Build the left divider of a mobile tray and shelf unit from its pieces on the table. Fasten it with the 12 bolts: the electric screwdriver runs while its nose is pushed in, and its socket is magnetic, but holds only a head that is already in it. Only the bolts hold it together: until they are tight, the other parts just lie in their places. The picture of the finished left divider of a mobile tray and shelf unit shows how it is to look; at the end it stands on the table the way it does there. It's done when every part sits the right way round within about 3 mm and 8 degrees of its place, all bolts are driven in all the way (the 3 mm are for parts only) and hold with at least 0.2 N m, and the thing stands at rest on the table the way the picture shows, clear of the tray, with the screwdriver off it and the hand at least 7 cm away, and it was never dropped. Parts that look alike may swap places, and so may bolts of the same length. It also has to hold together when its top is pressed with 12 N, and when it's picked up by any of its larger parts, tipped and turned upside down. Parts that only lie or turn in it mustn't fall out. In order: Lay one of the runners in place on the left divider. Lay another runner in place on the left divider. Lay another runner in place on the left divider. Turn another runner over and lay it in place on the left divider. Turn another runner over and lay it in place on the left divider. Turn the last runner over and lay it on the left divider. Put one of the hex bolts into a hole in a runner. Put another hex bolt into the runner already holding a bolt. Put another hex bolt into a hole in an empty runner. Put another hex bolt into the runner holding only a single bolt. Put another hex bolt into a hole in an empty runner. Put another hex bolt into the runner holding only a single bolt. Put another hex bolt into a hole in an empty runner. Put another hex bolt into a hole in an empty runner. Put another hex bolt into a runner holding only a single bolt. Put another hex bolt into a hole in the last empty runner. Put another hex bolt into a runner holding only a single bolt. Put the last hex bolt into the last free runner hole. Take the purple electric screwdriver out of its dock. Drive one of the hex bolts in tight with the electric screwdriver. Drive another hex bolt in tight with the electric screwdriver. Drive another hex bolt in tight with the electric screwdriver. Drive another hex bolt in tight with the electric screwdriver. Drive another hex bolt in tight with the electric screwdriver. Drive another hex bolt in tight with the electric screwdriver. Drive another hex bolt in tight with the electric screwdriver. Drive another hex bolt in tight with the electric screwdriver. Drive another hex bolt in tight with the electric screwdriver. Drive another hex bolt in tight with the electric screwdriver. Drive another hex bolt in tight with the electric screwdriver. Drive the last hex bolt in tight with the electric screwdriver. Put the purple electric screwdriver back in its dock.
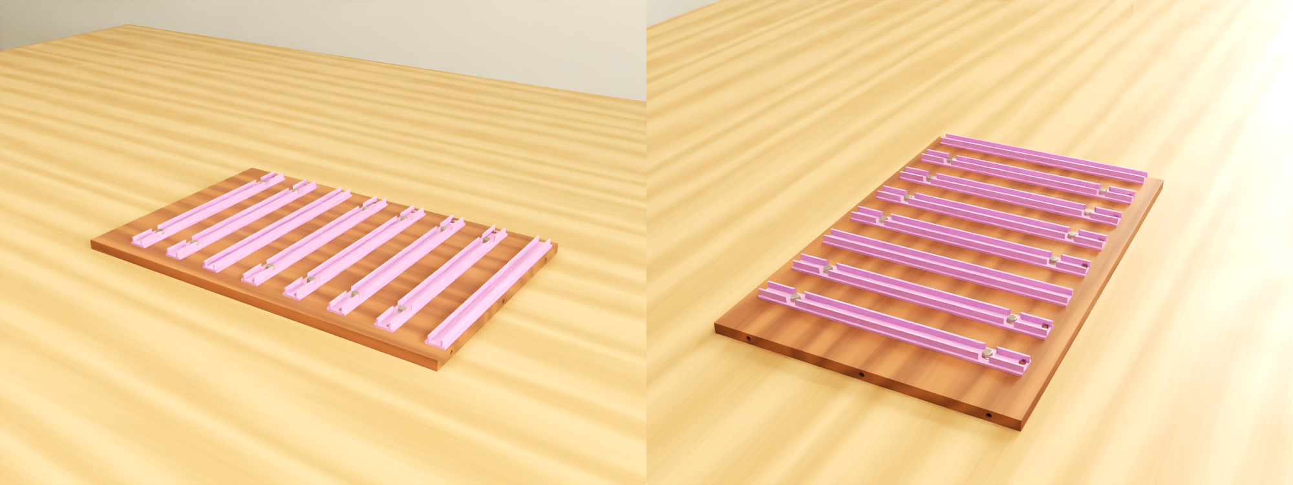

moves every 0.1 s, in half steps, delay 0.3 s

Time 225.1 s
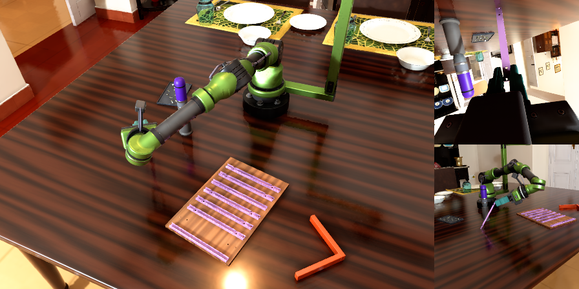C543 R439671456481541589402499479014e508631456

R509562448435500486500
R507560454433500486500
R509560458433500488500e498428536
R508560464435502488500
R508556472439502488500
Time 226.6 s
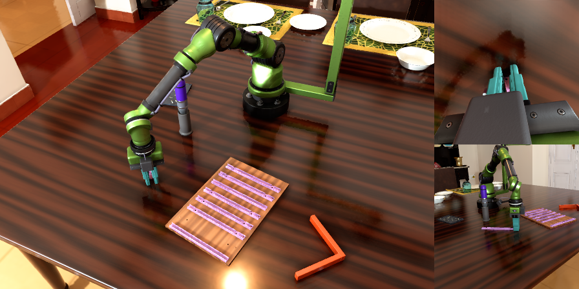C543 R444706434500600500402500480014e498609474

R500502500500500500515
R500502500500500500510
hold
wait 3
R502500500500500500511
R500496502
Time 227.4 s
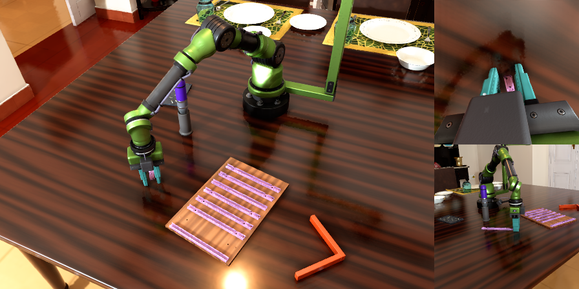C543 R444706433500600500402500480028e498609474

R500492504
R495484518
R492480534
R487478553
R484480569
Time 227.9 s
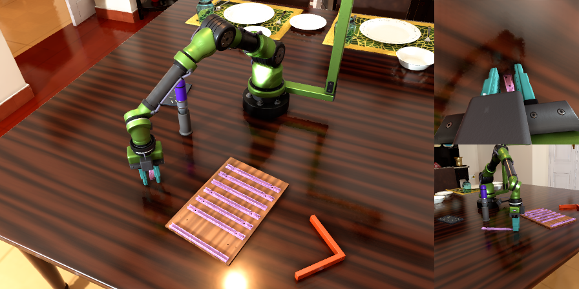C543 R444705434500600500402500479034e498608474

R481482583
R480484591
R483486587
R487488575
R491492556
